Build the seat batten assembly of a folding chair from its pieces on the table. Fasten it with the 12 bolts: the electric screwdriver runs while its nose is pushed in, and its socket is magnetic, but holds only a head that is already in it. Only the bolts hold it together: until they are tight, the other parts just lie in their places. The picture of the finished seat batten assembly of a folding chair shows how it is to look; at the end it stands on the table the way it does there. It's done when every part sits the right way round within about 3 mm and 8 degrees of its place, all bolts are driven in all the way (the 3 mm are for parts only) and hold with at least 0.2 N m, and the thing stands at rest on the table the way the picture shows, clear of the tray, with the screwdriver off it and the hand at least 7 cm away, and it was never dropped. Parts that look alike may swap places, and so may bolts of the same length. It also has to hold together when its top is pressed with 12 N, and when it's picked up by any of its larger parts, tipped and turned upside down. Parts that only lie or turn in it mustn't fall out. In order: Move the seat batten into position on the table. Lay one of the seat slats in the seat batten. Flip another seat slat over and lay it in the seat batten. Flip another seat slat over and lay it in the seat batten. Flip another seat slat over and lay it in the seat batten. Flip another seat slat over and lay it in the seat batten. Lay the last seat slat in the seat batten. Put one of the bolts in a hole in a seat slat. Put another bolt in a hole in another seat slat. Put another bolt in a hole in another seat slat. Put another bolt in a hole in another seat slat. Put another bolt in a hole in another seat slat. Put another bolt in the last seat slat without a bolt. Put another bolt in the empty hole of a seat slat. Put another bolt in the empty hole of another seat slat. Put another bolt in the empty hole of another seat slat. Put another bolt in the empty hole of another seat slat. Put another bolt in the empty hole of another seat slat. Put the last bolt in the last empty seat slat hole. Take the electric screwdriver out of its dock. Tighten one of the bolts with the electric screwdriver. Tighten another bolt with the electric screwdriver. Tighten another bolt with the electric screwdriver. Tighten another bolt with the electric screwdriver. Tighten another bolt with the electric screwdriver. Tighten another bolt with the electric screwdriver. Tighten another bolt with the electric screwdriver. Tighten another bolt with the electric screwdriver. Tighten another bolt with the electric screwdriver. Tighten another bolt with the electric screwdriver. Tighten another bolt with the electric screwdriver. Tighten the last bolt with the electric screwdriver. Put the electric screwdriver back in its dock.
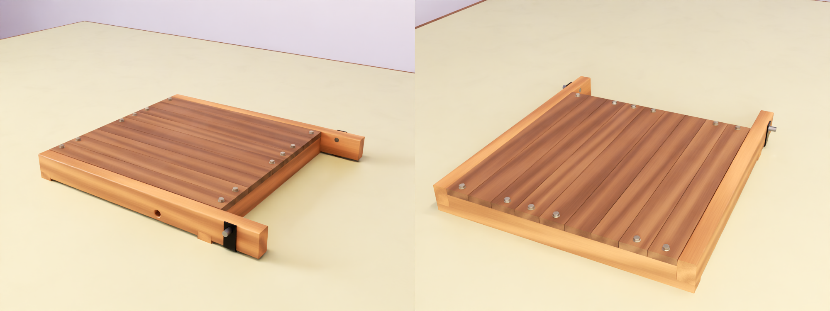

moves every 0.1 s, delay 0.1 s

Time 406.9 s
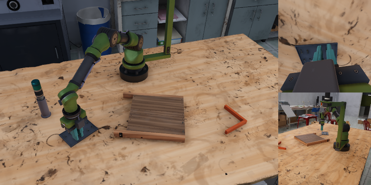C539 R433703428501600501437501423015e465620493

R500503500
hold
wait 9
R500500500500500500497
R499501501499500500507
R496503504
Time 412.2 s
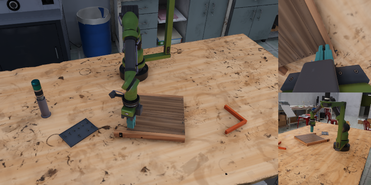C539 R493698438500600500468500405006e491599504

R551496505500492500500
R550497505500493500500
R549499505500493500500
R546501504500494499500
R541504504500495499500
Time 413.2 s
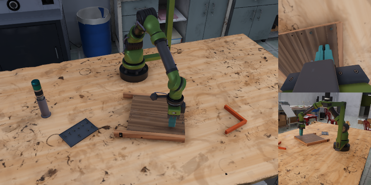C539 R535701441500600500488500401006e507603502

hold
hold
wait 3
R500501500
R500502501
R500503501500500501500
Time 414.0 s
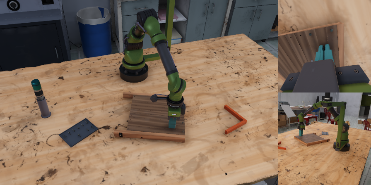C539 R535703441500600500488500401006e507604501

hold
R500501500
R500501500500500500514
R500501500500500500509
hold
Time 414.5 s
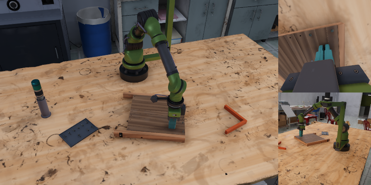C539 R535704442499600500488500401006e508604501

hold
hold
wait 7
R500499500500500499500
R501496500500500496500
R502494500499500491500
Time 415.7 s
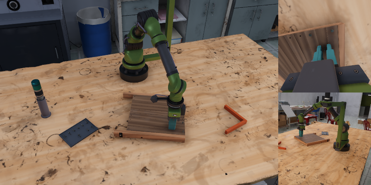C539 R535704442500600500488500401015e508604501

R503493500498500483500
R503492500498500476500
R503491499498500473500
R503491499497500474500
R503491500497500477500
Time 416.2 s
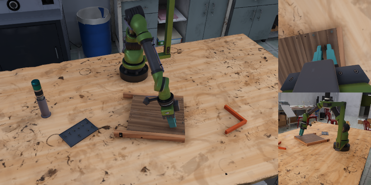C539 R536700442533594496488500401015e492601502

R502492500498500481500
R500495500499500487500
R500497500499500493500
hold
R500499500500500499500
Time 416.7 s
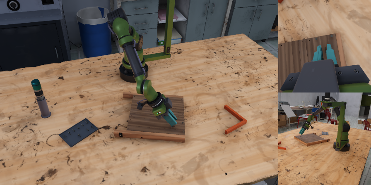C539 R537696442559580493488500401015e476604502

hold
hold
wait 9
R500502500500500498497
R500504499499501494500
R499507499499501491507
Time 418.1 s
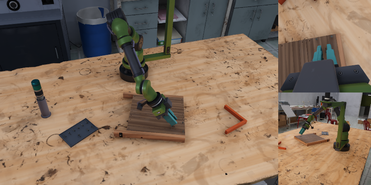C539 R537697442561579493488500401015e475604502

R499510500499501489500
R499510500499501490500
R499508500
R500505500
hold
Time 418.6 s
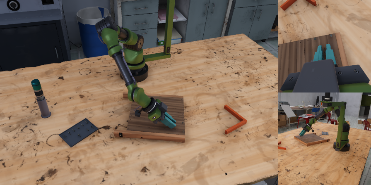C539 R537701441572569490487500401012e464612499

R500501500500500500488
hold
hold
hold
hold
hold
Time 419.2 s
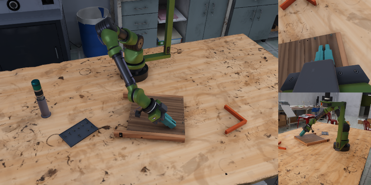C539 R537702441572569490487500401006e464613498

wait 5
Re485510500
hold
hold
R501496500
R501489500
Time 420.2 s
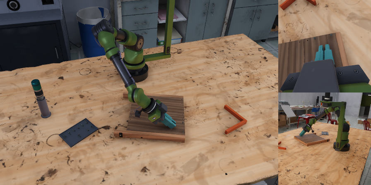C539 R537702441572569490487500401006e461615498

R504487503502499507500
R508489506506498517500
R512492508507498524500
R514495509507498527500
R514498510506498528500
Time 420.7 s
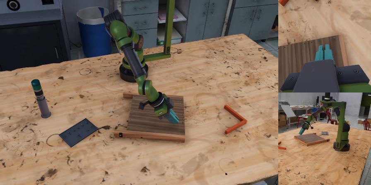C539 R539697443560580496488504401006e477604501

R512500509505499529500
R511501509504499529500
R511501509503499529500
R512501508503498529500
R512501508502498529500
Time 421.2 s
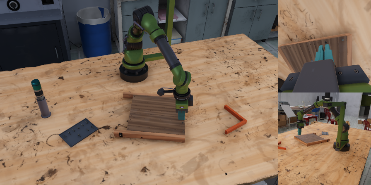C539 R546696448506600507487507401006e506602503

R512502508500498529500
R512502508499498529500
R511503507499499526500
R510506506499499521500
R506508504499499514500
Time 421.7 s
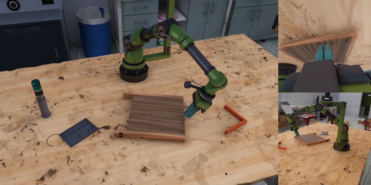C539 R553697452454589507487501401006e532617503

R502509501
R499506500
R499503500501500500500
R500501500
hold
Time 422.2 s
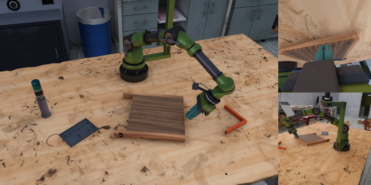C539 R554700453443582506488500401006e538624503

hold
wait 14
R498500500
R493501501
R491503501
R492504501
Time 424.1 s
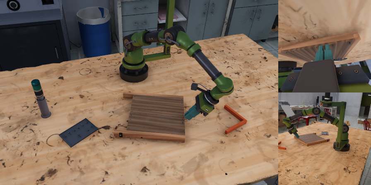C539 R552700453443582507488500401006e538623503

R495503501
hold
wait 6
R500501500
R500502500
R500503500
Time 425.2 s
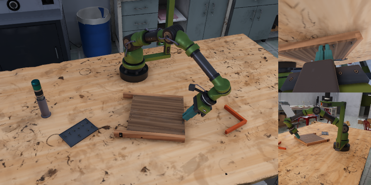C539 R551702453443582507488500401006e536622502

R500503500
R500503500
R500503500
R500503500
R500503500
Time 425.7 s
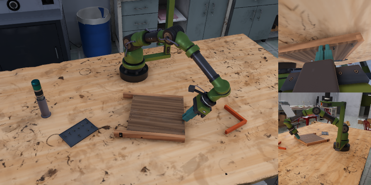C539 R551703453443582507488500401006e537623502

R500502500
R500502500
R500503500
R500504500
hold
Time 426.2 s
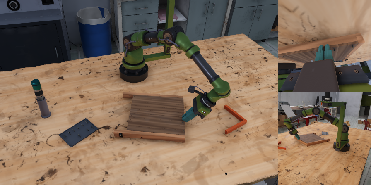C539 R551704453443582507488500401006e537623502

hold
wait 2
Re505500505
R500504500500500500515
R500504500500500500504
hold
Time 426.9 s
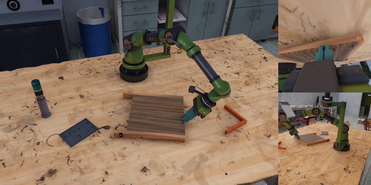C539 R551704453443582507488500401006e539623503

hold
R499503501500500499500
R500501501
R499499500
R500495499
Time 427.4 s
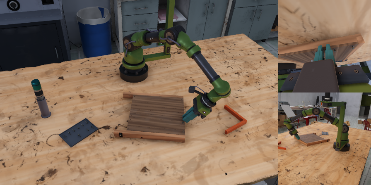C539 R551704453443582507488500401010e538623503

R501492499
R502494500
hold
hold
hold
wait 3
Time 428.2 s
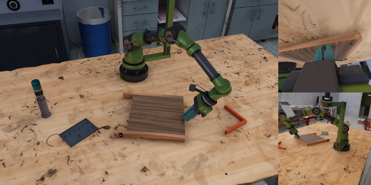C539 R551702453443582506488500401010e538622504

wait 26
R500496500
R500491499
R491488498500502499500
R475487497500504497500
R462490495501505496500
R455495494501506495500
